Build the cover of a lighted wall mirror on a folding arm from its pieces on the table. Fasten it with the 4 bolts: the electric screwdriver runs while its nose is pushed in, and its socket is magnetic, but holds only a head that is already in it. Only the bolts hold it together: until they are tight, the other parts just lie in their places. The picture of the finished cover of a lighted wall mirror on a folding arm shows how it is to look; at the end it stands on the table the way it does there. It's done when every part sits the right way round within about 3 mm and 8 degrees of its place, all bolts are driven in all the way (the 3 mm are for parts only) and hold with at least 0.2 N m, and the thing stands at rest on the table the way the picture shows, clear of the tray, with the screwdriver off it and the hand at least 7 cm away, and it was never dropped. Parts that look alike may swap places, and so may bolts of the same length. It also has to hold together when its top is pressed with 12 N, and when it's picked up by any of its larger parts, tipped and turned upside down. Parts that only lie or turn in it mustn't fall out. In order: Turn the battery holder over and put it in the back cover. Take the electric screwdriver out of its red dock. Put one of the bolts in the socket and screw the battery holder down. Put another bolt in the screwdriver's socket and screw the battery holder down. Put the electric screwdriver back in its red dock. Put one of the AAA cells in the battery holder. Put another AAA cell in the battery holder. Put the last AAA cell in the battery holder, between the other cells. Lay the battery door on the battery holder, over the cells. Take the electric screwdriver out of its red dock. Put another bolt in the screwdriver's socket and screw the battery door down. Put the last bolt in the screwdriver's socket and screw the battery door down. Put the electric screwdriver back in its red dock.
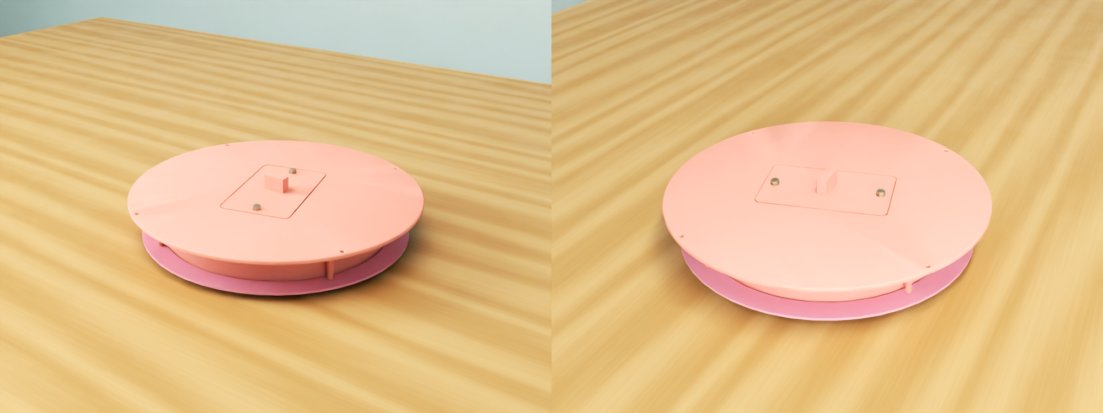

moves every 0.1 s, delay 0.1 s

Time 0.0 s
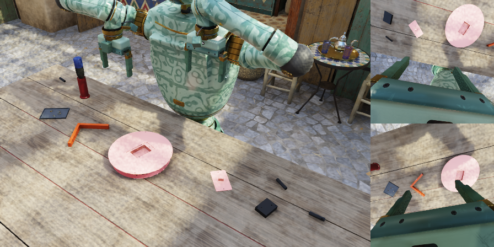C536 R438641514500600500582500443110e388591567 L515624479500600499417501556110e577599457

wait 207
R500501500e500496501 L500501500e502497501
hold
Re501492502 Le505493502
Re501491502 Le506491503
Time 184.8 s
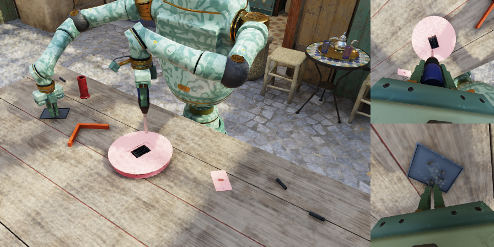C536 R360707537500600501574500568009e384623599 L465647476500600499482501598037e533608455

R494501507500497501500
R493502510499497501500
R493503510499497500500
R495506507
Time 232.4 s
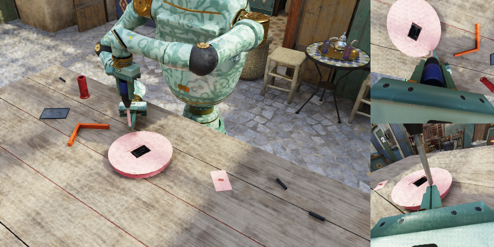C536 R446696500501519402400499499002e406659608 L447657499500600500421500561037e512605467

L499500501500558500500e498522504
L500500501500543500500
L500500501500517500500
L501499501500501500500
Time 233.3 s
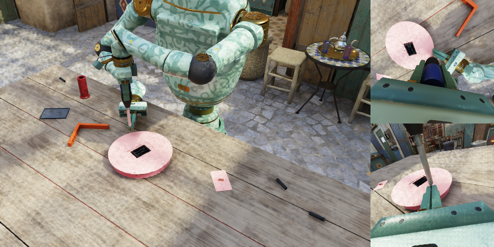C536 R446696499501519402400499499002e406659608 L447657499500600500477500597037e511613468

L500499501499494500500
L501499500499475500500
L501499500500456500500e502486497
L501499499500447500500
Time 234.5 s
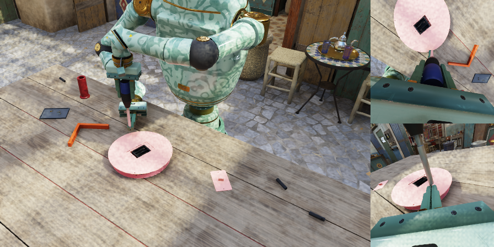C536 R446696499501519402400499499001e406659608 L447657499500600500401500513037e512600467

hold
hold
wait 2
L501495501500501500500
L501490501500502500500
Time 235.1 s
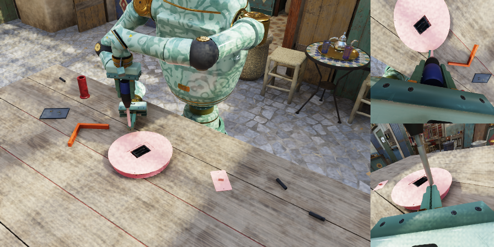C536 R446696499501519402400499499002e406659608 L447657499500600500401500513037e512600467

L500489499500511500500
L498493499500523500500
L498497499500529500500
L498499499500530500500e498514501
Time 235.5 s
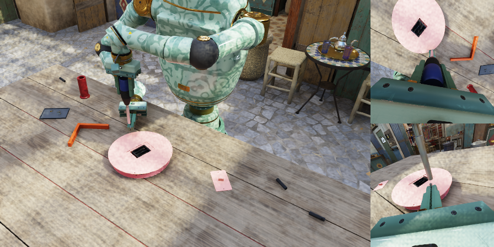C536 R446696499501519402400499499002e406659608 L447654499500600500407500536037e512600467

L498499498500531500500
L498498498500531500500
L498498499500530500500
L498498499500530500500
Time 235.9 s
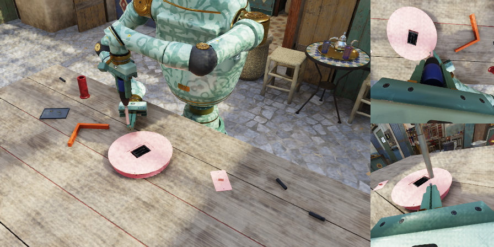C536 R446696499501519402400499499002e406659608 L445654498500600500437500577037e511606468

L498498498500531500500e498513502
L498498498500530500500
L498499499499524500500
L499498500499516500500
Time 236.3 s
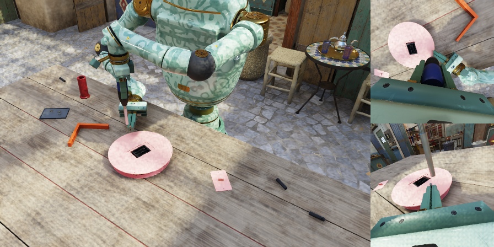C536 R446696499501519402400499499002e406659608 L444654497500600499475501597037e510611469

L500498501500509500500
hold
hold
hold
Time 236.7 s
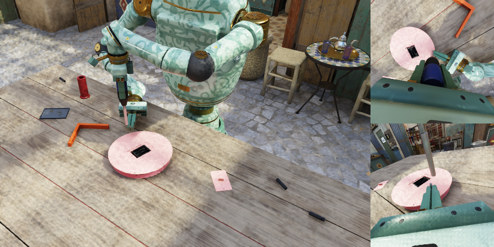C536 R446696499501519402400499499002e406659608 L444654497500600499482501598037e510611469

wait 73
L502500502
L505501505
L507502506
L507503506
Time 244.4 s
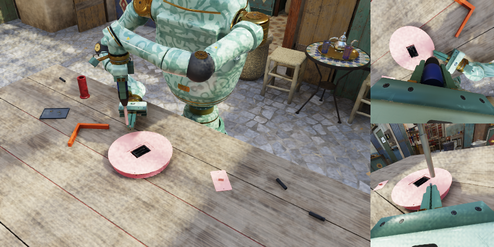C536 R446696499501519402400499499002e406659608 L445654498500600499482501598037e510612469

L504503504
L502502502
L501501500
hold
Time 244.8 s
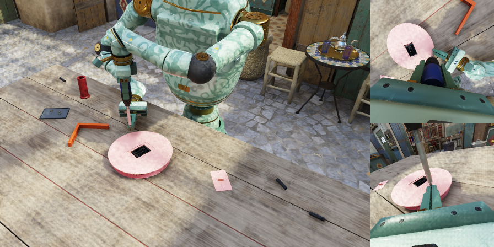C536 R446696499501519402400499499002e406659608 L447656500500600499482501598037e511613468

hold
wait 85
L500499501
L500500501
L500501501
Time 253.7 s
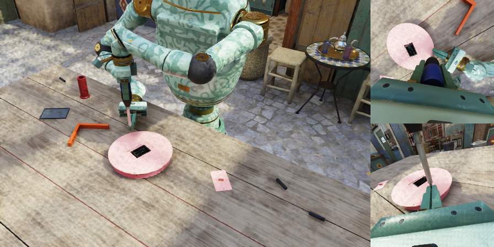C536 R446696499501519402400499499002e406659608 L447657500500600499482501598037e511613468

L501501501
L501501500
L501501500
hold
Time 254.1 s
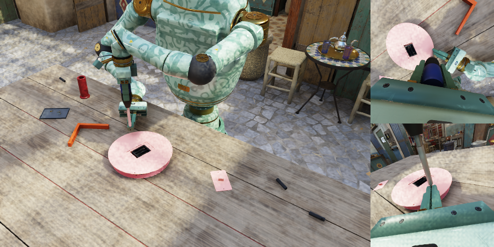C536 R446696500501519402400499499002e406659608 L447658500500600499482501598037e511613468

hold
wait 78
L500500501500499500500
L500499501500490500500
L500499500500481501500e501497499
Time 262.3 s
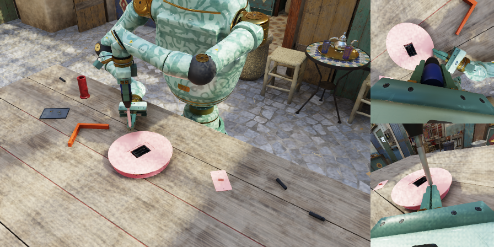C536 R446696500501519402400499499002e406659608 L447658500500600499482501598037e511613468

L501499500500478501500
L501498500500477500500
L500498500501477500500
L500498501500479501500
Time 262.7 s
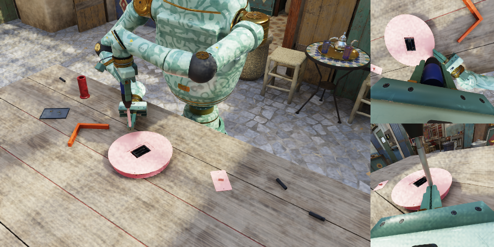C536 R446696499501519402400499499001e406659608 L447658499500600499452501588037e511611468

L500498501500487501500
hold
hold
hold
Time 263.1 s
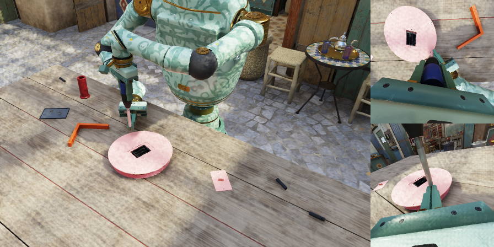C536 R446696500501519402400499499002e406659608 L447658500500600499436501577037e511608468

hold
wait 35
L501498501500493501500
L501499501500483501500
L500498500501478500500e500496499
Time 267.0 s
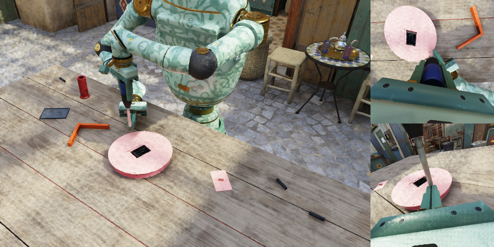C536 R446696500501519402400499499002e406659608 L447658500500600499430501572037e512607467

L500498500501477500500
L500498501500477501500
L501498501500477501500
L501498501500484501500
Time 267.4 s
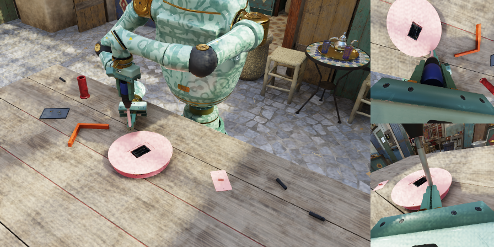C536 R446696499501519402400499499001e406659608 L447658500500600499412500548037e512605467

hold
L500499500501499500500
hold
hold
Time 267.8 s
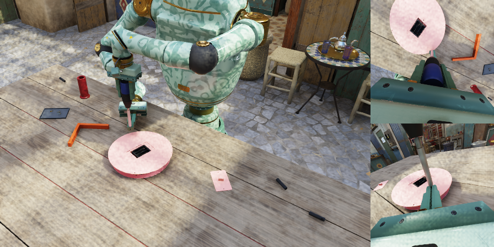C536 R446696499501519402400499499002e406660608 L447658500500600500406500534037e512603467

L500498501500500501500
hold
hold
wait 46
R501500500500500500514
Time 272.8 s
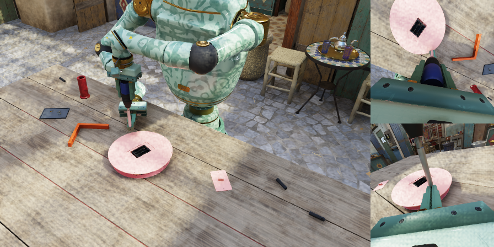C536 R446696500501519402400499499002e406660608 L447658500500600499406500534037e512603467

R501500500500500500506
hold
hold
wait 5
L500496500
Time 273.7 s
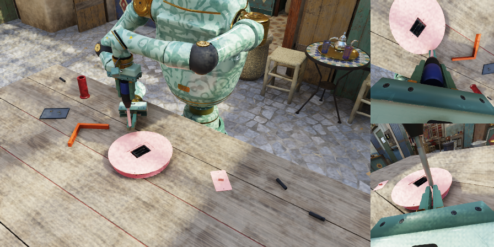C536 R446696499501519402400499499006e406660608 L447658500500600500406500534037e512603467

L500492500
L500489500
L500487500
L501488500
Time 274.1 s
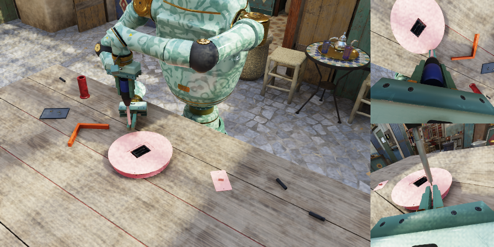C536 R446696499501519402400499499006e406660608 L447655499499600500406500534037e512602467

L501491501
L500494501
hold
hold
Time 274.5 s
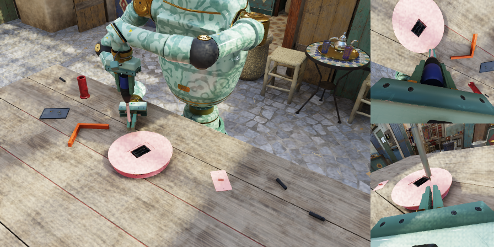C536 R446696499501519402400499499006e406660608 L447652500499600500406500534037e512599467

hold
hold
hold
hold
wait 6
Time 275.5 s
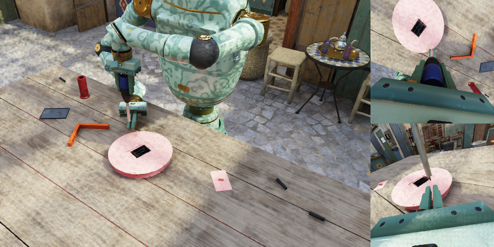C536 R446696499501519402400499499006e406660608 L447652500499600500406500534037e512599467

hold
hold
hold
hold
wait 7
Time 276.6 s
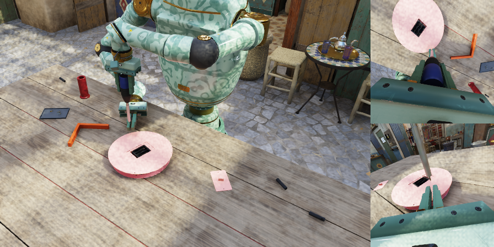C536 R446696499501519402400499499006e406660608 L447652500499600500406500534037e512599467

hold
hold
hold
hold
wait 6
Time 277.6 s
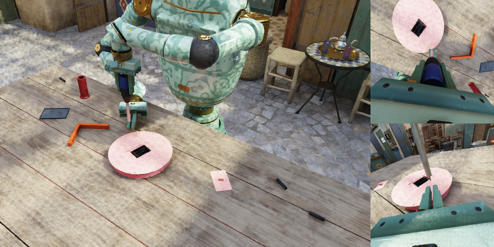C536 R446696499501519402400499499006e406660608 L447652500499600500406500534037e512599467

hold
hold
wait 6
L502499497500503500500
L504499491500509500500
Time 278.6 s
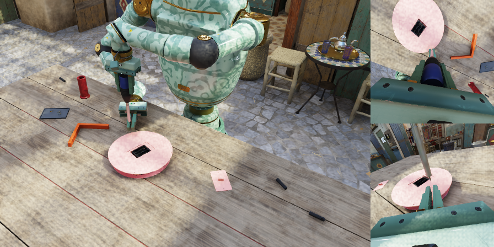C536 R446696499501519402400499499006e406660608 L447652499499600500406500535037e512599467

R503500498501500500500 L506500484500517500500
R507501494504500500500 L509501477500525500500e514516490
R513503488506500500500 L511502472500531500500
R519504482508500500500 L511502471499533500500
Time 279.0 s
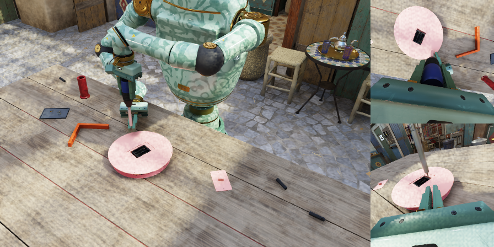C536 R448696498501522403400499499006e406660606 L450653491499600500421500561037e516603464

R521505480510500500500 L510503472499532500500
R522505481510500500500 L510503471500532500500e515518492
R518506487508499500500 L511506472500531500500
R509508493 L511512474500529500500
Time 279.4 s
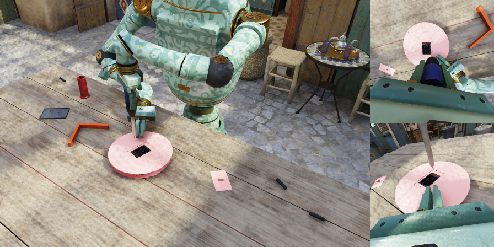C536 R457699490501535406400499499006e409663595 L454655478499600500459500591037e523611460

R502506498 L507514481499521500500
R500503501501500500500 L503514491499510500500
L501511498
hold
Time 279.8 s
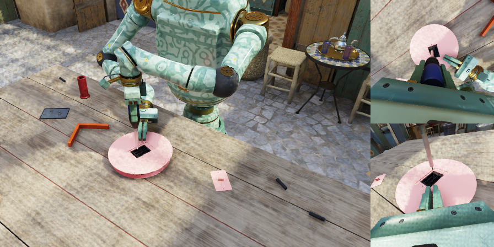C536 R459700488502537407400499498006e410664592 L457662472499600499483501598037e528620459

hold
hold
hold
hold
hold
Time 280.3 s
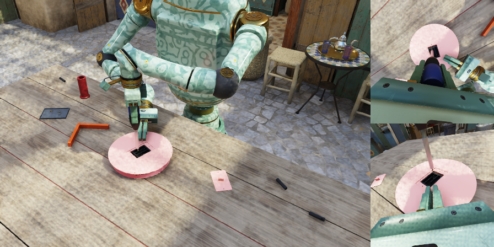C536 R459700488502537407400499498006e410664592 L457662472499600499482501598037e528620459

hold
hold
hold
hold
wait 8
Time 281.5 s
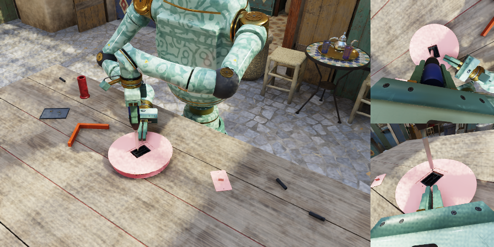C536 R459700488502537407400499498006e410664592 L457662472499600499482501598037e528620459

hold
hold
hold
hold
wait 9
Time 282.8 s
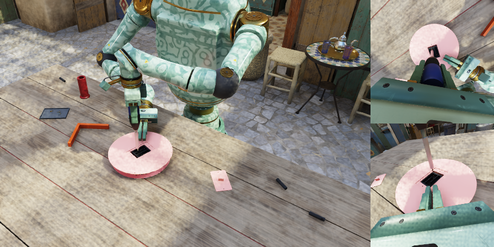C536 R459700488502537407400499498006e410664592 L457662472499600499482501598037e528620459

hold
hold
hold
hold
hold
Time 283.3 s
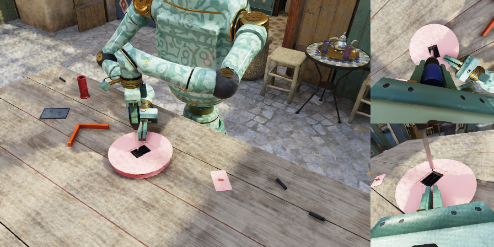C536 R459700488502537407400499498006e410664592 L457662472499600499482501598037e528620459

hold
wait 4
L500500500
L500503499
L500504499
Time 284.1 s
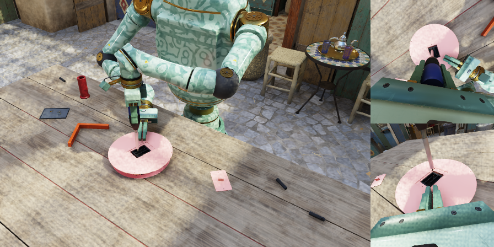C536 R459700488502537407400499498006e410664592 L457662472499600499482501598037e528620459

L501504500
L501505500
L501505500e500508502
L501504500
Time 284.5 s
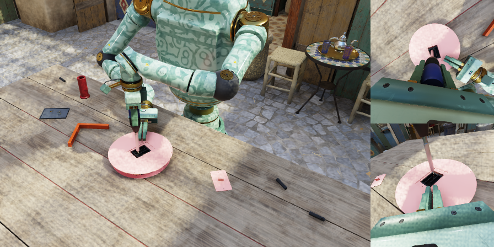C536 R459700488502537407400499498006e410664592 L457665471499600499482501598037e528622459

L501504501
L500505500
L500505500
L500504500
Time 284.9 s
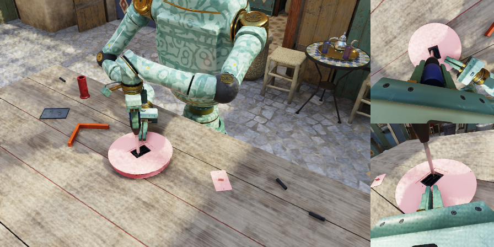C536 R459700488502537407400499498006e410664592 L457667471499600499482501598037e528625460

L500504500
L500505500
R500500500500500500500 L500499500
hold
